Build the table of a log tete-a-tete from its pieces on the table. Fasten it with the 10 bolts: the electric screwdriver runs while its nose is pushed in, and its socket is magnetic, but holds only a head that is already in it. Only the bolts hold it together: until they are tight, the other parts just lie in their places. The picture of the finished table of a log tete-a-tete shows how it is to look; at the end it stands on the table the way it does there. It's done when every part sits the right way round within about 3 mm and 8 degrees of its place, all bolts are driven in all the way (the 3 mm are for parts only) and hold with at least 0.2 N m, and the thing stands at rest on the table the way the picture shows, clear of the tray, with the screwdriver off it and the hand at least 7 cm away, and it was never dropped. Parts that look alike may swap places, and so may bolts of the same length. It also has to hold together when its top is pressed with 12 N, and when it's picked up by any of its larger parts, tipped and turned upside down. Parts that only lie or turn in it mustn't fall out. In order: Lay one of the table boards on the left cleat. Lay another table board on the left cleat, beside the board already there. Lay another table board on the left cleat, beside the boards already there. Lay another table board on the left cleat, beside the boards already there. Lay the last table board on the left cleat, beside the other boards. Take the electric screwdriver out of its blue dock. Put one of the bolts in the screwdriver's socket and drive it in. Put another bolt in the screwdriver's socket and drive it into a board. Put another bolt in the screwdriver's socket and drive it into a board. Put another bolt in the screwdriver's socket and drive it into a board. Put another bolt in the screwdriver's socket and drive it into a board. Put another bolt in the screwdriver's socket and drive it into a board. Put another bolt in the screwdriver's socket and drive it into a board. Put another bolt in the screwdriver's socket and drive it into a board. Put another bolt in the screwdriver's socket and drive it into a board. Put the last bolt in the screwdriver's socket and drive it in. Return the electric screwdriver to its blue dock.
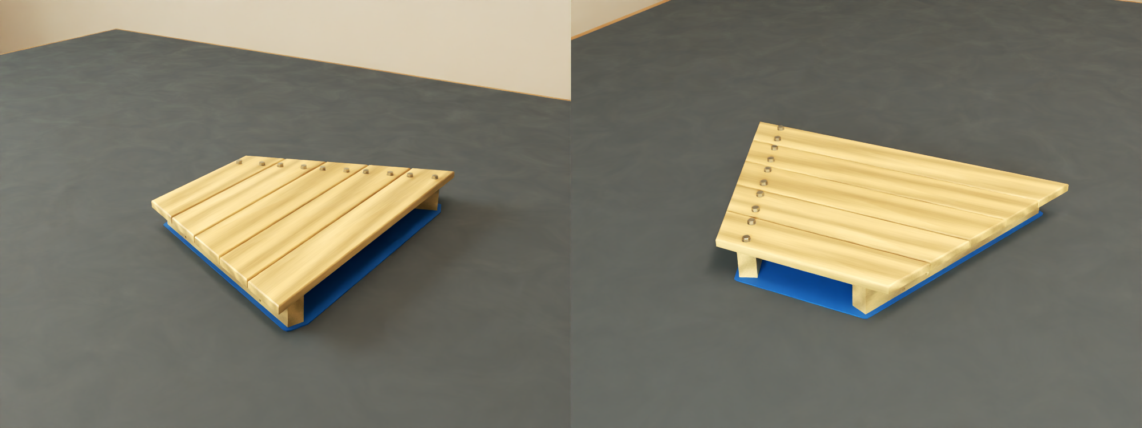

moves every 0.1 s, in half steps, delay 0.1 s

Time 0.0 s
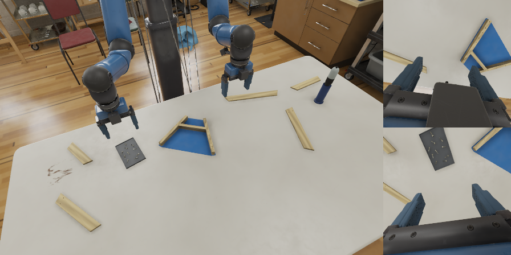C549 R430646376500600500592500539094e425610453 L539647424500600500408500462094e527612499

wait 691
R500504500 L500504500
R500518500e500520500 L500518500e500520500
R500536502e500538500 L500536502e500538500
R500546500e500550500 L500546500e500550500
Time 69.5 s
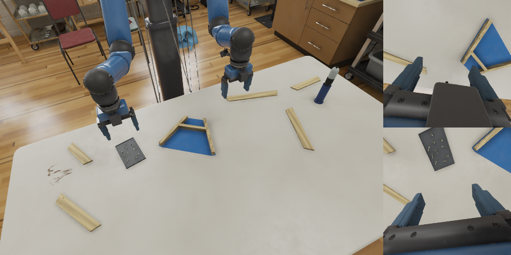C549 R430650376500600500592500539094e425611453 L539650424500600500408500462094e527614499

R500546498e500550498 L500546498e500550498
R500544500e500548498 L500544500e500550498
R500534500e500540498 L500534500e500540498
R500518502 L500518502
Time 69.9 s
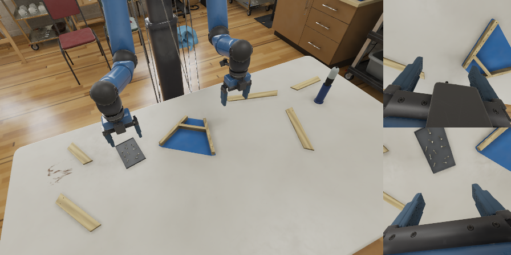C549 R430660376500600500592500539094e425622453 L539660424500600500408500462094e527624500

hold
hold
hold
R500500500 L500500500
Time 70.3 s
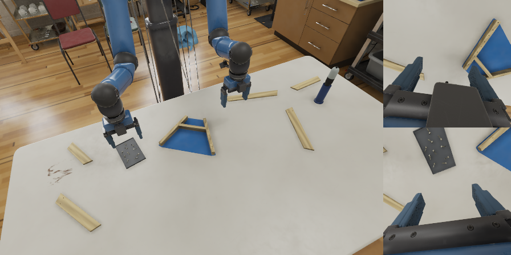C549 R430661376500600500592500539094e425624453 L539662424500600500408500462094e527626500

hold
hold
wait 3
R500500500500500500468
R492502502500498500500 L506502506
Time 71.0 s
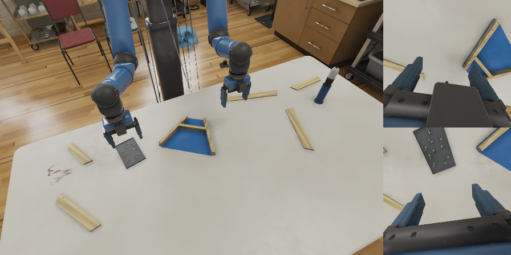C549 R430661376500600500592500539094e425624453 L539662424500600500408500462094e527626500

R482506505500496500500 L515504513
R466512510500494500500 L529508525
R449516512500492500500 L542514538
R435522517500488500500 L554518550
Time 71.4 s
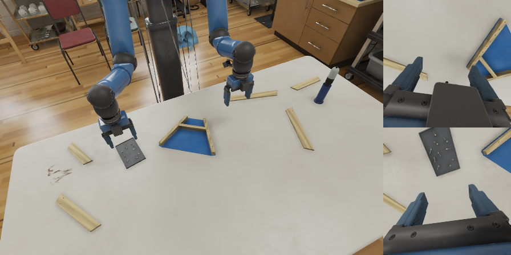C549 R424663377500600500591500542075e423625454 L544663428500600500408500462094e528627502

R423530520500486500500 L563520557
R419532522500484500500 L567520561
R417530522500484500500 L569522563
R415532522500484502500 L571524561
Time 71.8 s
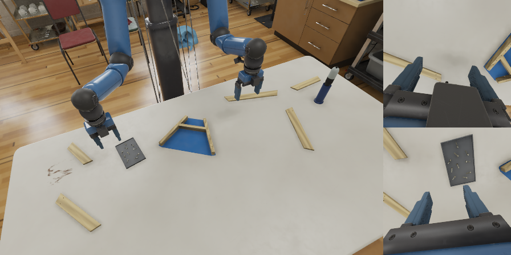C549 R407670382501600500585499552062e418627459 L558668441499600499408499462094e530630512

R415534520498484502500 L573526557
R415532518498484500500 L573526557
R415528516500484500500 L571524561
R415526518500486502500 L571522559
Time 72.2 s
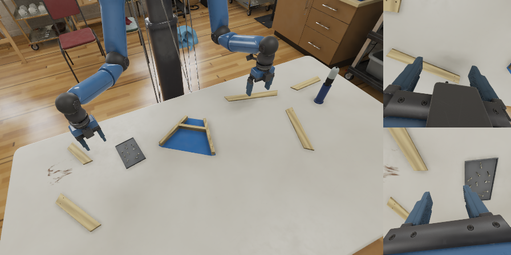C549 R388677386501600500578499562062e412628462 L574673454499600500408499462094e532632519

R415530520500486502500 L569522557
R417532520500484502500 L564520551
R419530518500484502500 L556516543
R427528517500486502500 L542512532
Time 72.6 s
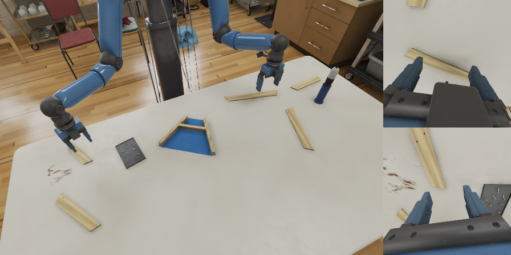C549 R369684390501600500570499571062e406626462 L589678466499600499408499462094e533632523

R437522515500488500500 L525508519
R452516510500492500500 L510504510
R470510507500496502500 L504500504
R486504505
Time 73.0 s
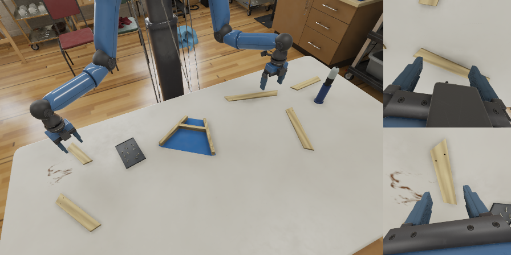C549 R357689393501600500564499577062e399624460 L593680470500600500408499462094e535632524

hold
hold
hold
hold
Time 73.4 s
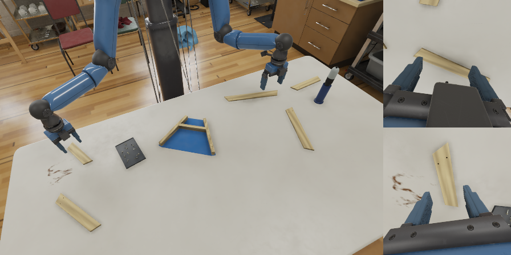C549 R356689393500600500564500577062e399624460 L594680470500600500408500462094e535632524

hold
hold
hold
L500500500
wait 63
R500504500
R498514500
R498526500
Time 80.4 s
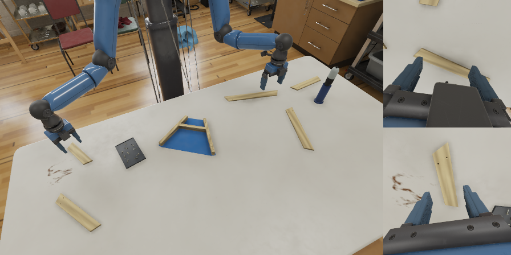C549 R356690393500600500564500577062e399624460 L594680470500600500408500462094e535632524

R500540502
R500548500498498500500
R500552500
R500544502
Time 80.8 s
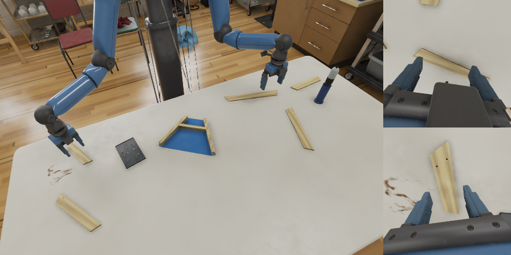C549 R356698393500600500563500577062e398624459 L594680470500600500408500462094e535632524

R498532500
R498520500
R500510502
R500504502
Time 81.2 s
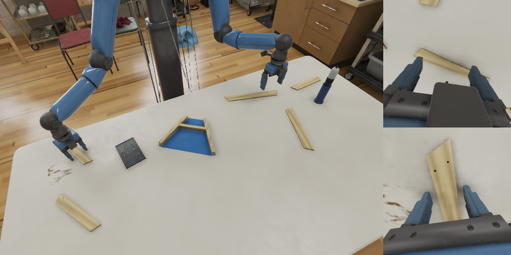C549 R355706393500600500563500577062e397622457 L594680470500600500408500462094e535632524

R500502502500500500460
R500502502500500500460
R500502500500500500460
R500502500500500500460
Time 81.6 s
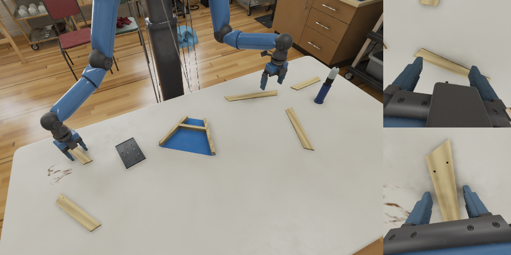C549 R355706393500600500563500577055e397622457 L594680470500600500408500462094e535632524

R500502500500500500460
hold
hold
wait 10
R500494500
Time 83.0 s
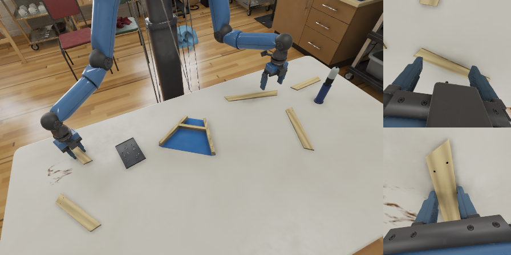C549 R355706394500600500563500577038e397622457 L594680470500600500408500462094e535632524

R500484500
R500466500500502500500
R504450502500504500500
R520450507500512500500
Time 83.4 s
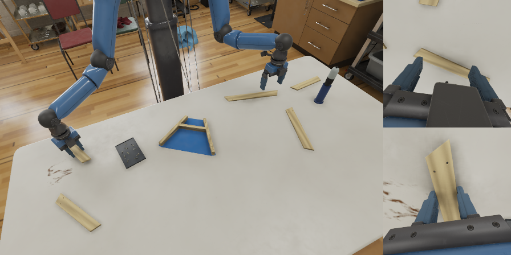C549 R355701393500600500564500577038e398623459 L593680470500600500408500462094e535632524

R541458514500522498500
R561474519500534498500
R577488524502544500500
R587496528502548500500
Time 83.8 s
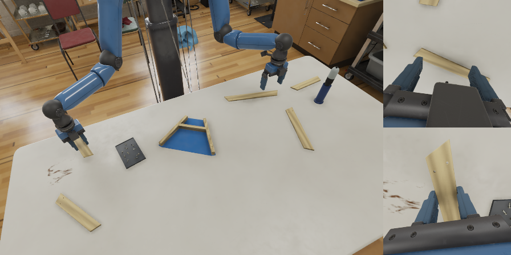C549 R366693397500600499579500562038e404628465 L594680470500600500408500462094e535632524

R591500528500550498500
R593500528500552498500
R593500528500552500500
R591500528500550500500
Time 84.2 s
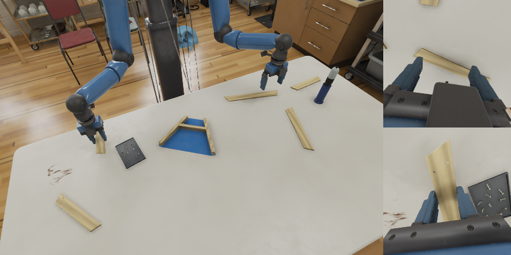C549 R386693403499600500596501527038e414632477 L594680470500600500408500462094e535632524

R591498528500550498500
R591498528500552498500
R591498528500552498500
R589498528500550498500
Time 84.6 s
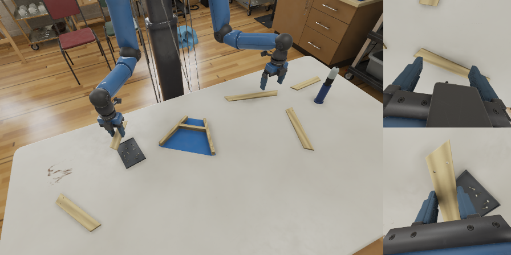C549 R407692410499600500599501487038e420634488 L594680470500600500408500462094e535632524

R589500528500550498500
R591502528500552498500
R593502528500552498500
R595500528500552498500
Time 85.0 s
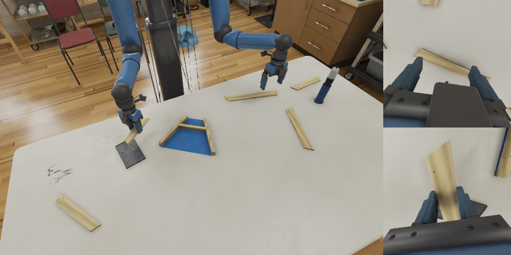C549 R427692416499600500587501450038e422634496 L594680470500600500408500462094e535632524

R595498528500552498500
R591496528500550498500
R589496530500550498500
R591498528500552498500
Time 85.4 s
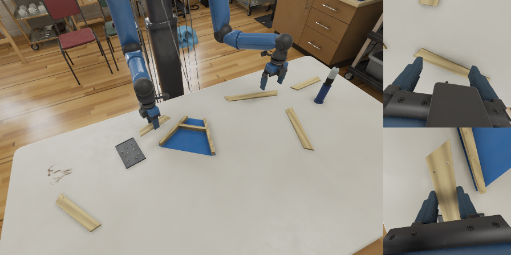C549 R447692423499600500561500421038e420634498 L594680470500600500408500462094e535632524

R593500526500552498500
R593500526502550498500
R593500528502550498500
R595502526500552498500
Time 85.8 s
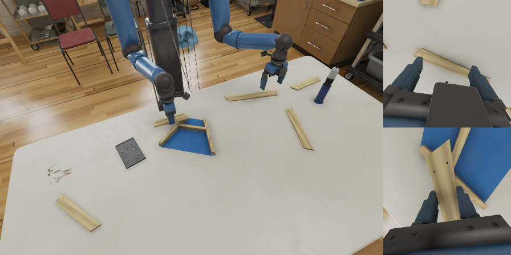C549 R468691430499600500525501403038e421634495 L594680470500600500408500462094e535632524

R595502526500552498500
R587502522500546498500
R577506518500540498500
R555514513500530498500
